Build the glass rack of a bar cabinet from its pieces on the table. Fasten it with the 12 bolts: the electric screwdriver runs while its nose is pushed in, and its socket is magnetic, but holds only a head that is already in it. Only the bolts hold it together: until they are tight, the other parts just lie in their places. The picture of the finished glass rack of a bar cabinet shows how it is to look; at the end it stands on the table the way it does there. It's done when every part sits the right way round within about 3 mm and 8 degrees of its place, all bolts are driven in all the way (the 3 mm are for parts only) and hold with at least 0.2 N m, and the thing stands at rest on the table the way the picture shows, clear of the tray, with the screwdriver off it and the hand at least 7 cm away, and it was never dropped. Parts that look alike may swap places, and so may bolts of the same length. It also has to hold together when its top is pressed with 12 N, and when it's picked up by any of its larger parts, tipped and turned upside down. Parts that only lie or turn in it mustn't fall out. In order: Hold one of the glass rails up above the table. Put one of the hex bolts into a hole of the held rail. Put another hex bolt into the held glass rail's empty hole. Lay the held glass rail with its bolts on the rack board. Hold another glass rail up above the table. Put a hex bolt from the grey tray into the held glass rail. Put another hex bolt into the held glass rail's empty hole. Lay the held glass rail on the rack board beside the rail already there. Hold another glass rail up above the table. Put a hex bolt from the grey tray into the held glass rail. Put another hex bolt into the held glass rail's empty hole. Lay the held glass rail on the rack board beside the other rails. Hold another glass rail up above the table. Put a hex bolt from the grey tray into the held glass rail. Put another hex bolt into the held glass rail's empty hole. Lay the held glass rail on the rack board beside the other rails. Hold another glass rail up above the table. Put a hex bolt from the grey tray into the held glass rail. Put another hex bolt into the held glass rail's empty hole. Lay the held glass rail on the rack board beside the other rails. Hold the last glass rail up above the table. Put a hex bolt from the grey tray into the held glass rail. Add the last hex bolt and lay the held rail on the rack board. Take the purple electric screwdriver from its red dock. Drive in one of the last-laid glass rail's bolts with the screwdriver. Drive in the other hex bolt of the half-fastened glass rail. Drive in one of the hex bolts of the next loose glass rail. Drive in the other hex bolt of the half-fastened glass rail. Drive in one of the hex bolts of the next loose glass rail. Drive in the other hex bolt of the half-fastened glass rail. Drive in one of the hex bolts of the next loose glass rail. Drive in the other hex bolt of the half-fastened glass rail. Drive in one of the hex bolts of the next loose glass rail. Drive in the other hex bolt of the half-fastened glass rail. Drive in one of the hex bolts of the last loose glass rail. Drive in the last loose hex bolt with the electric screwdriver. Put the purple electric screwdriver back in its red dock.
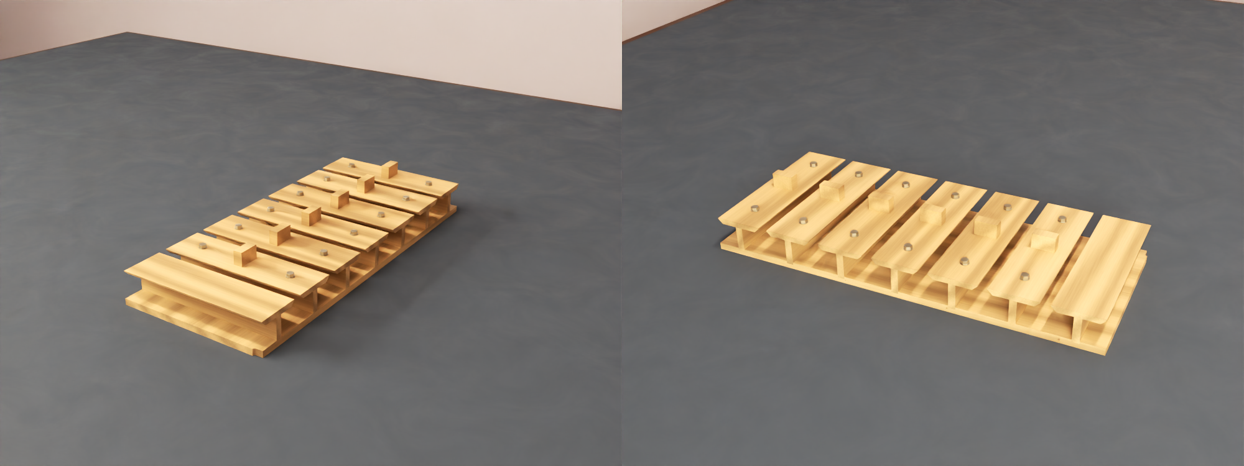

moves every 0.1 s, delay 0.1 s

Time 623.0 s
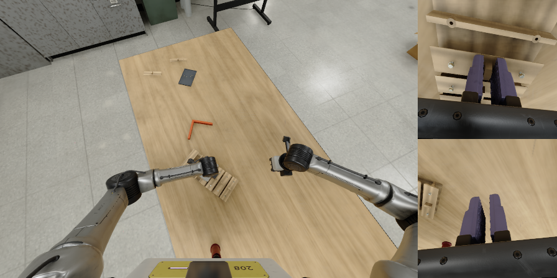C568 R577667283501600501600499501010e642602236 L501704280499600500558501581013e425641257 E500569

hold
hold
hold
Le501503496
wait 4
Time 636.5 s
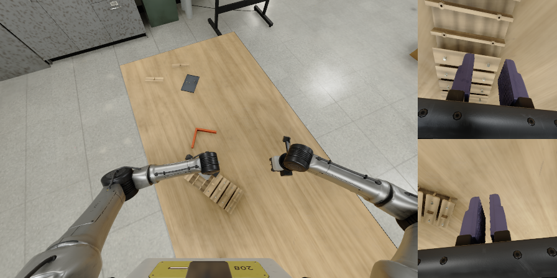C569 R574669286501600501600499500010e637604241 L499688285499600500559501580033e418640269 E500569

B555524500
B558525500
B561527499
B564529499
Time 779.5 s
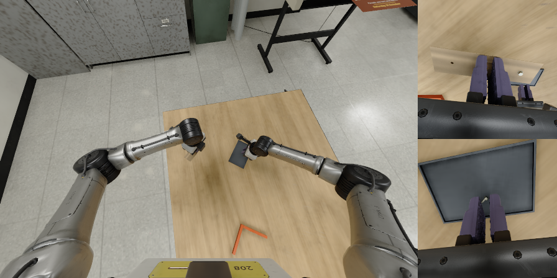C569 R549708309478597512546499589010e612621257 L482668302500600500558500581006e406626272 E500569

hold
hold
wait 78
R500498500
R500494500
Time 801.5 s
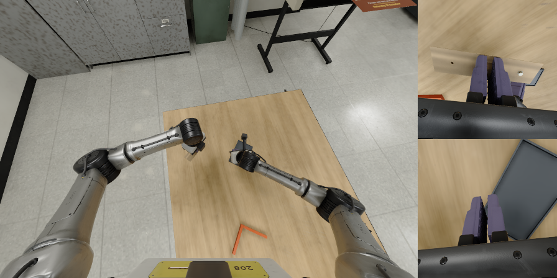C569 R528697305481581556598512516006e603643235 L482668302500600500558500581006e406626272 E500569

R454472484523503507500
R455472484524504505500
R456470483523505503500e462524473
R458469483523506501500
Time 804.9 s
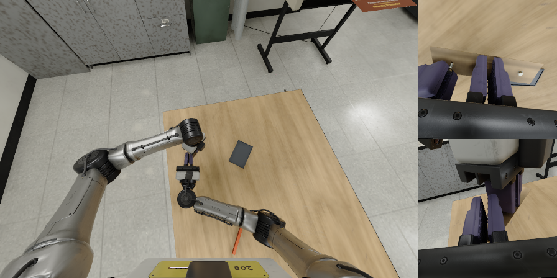C569 R476661294502498600600498498006e552661221 L482668302500600500558500581006e406626272 E500569

hold
hold
Re497502492
hold
hold
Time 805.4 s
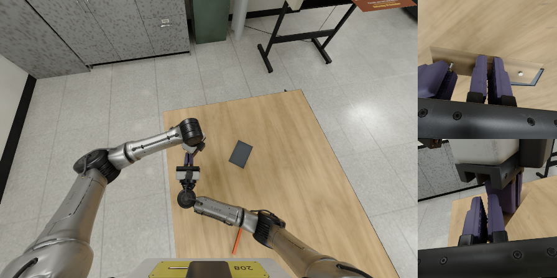C569 R476661294502498600600498498006e551662219 L482668303500600500558500581006e406626272 E500569

R500500500
hold
hold
hold
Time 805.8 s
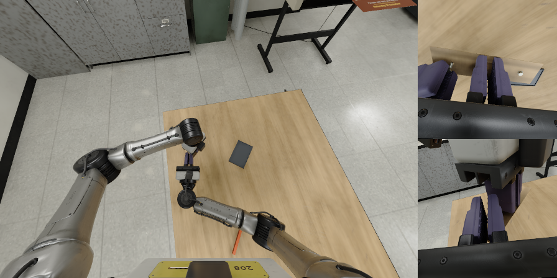C569 R476661294502498600600498498006e551662219 L482668302500600500558500581006e406626272 E500569

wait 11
R500501500
hold
R500502500
hold
hold
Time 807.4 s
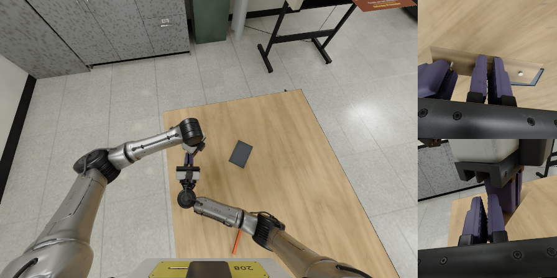C569 R476661294502498600600498498006e551662219 L482668302500600500558500581006e406626272 E500569

hold
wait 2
Re496501490
hold
hold
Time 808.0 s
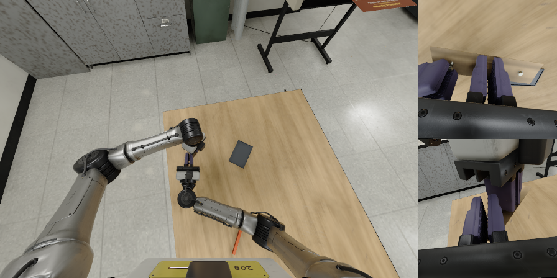C569 R476661294502498600600498498006e550662217 L482668303500600500558500581006e406626272 E500569

hold
R500500501
hold
hold
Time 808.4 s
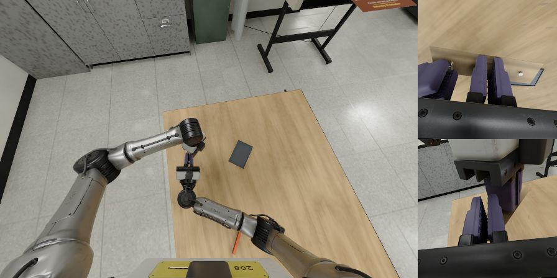C569 R476661294502498600600498498006e550662217 L482668302500600500558500581006e406626272 E500569

hold
R500500500
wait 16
R500501500
R500503500500500500505
R500503500
R500502500
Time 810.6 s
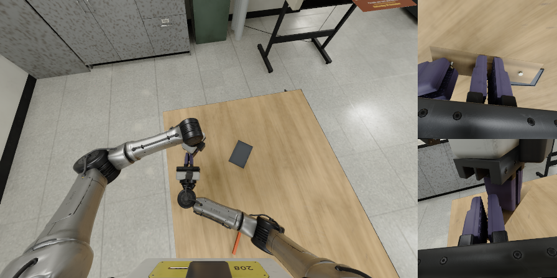C569 R476662294502498600600498498006e550662217 L482668302500600500558500581006e406626272 E500569

hold
hold
R500500497
R500499493
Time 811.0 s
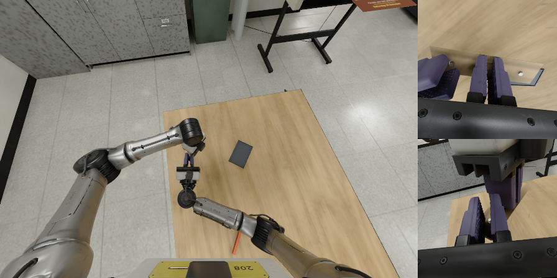C569 R476663294502498600600498498011e550662216 L482668302500600500558500581006e406626272 E500569

R501499487
R501499483
R505500480497498502500
R512500480494496504503
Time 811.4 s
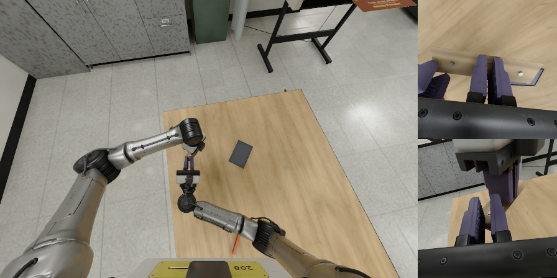C569 R476662288501498600600498499011e552662212 L482668302500600500558500581006e406626272 E500569

R522502484490493507500
R530505491486490509500
R538506497482488512500e555494494
R544505500479487513503
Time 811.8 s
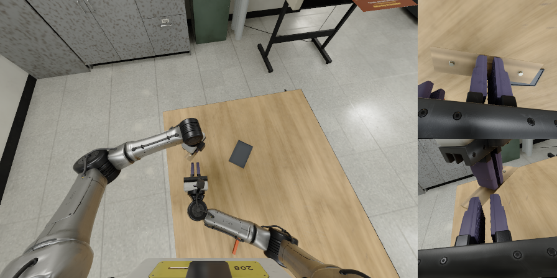C569 R486664283489515598599510510014e570662206 L482668302500600500558500581006e406626272 E500569

R547504501478487513496e568482508
R548505501478488511500
R548505501477490509500
R547506500477491507506e564463521
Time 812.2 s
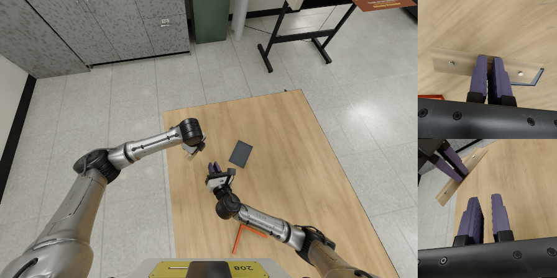C569 R506666283467541585592532520011e598652210 L482668303500600500558500581006e406626272 E500569

R547506499477493503500
R549506498477494500500
R550507497476496496500
R551507498476497493500e542450524
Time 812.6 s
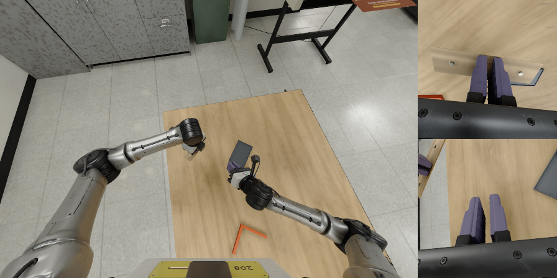C569 R526668282458564564589542517010e622633219 L482668302500600500558500581006e406626272 E500569

R551506500476498489500
R553505501475499486500
R554504500475500483500
R554504498476500480500
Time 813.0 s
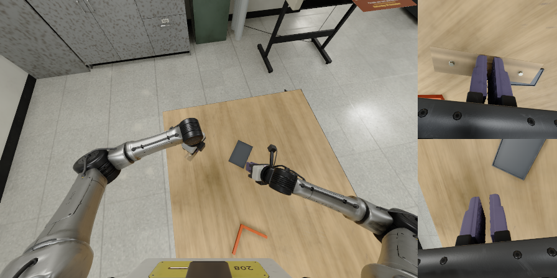C569 R548670282469588536595531505010e634615227 L482668303500600500558500581006e406626272 E500569

R549504496478500480500
R541504495480500482500
R530504496485500486500
R521503498490500490500
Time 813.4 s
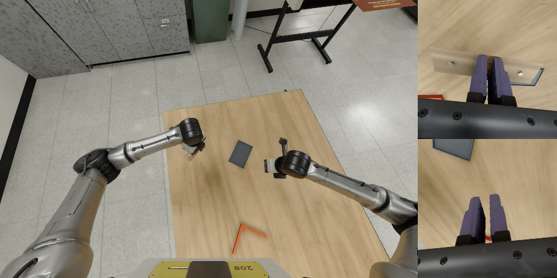C569 R567671280494600507600506500010e636609231 L482668302500600500558500581006e406626272 E500569

R512502499494500494500
hold
hold
hold
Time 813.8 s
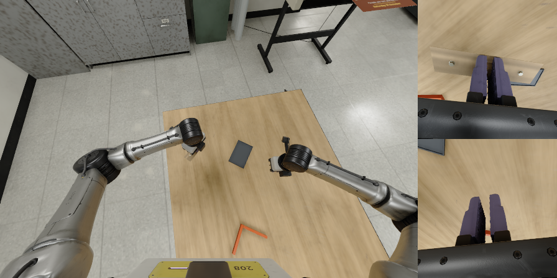C569 R571671280500600500600500499010e636608232 L482668303500600500558500581006e406626272 E500569

hold
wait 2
B497499500
B491498500
B484497500
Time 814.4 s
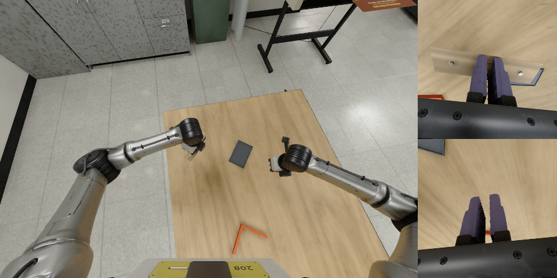C569 R572671279501600501600499499010e636609231 L482667302500600500558500581006e406626271 E500568

B478496500
B471494499
B465493499
B460492499
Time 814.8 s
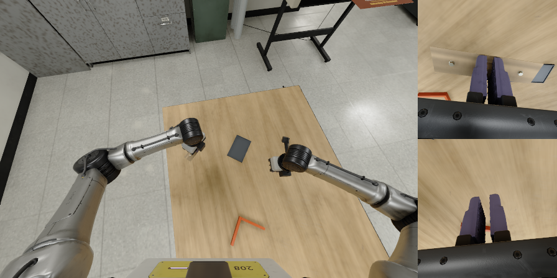C568 R577668278501600501600499500010e642606230 L488665301500600500558500581006e412623270 E500569

B455491500
B449490500
B444489499
B440488499
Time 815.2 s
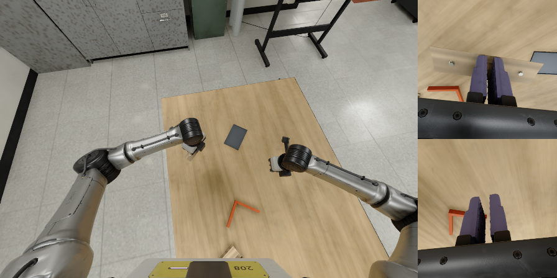C569 R575670274501600500600499500010e640607226 L486666296500600500558500582006e410624266 E500569

B437488499
B434487499
B431486499
B429486499
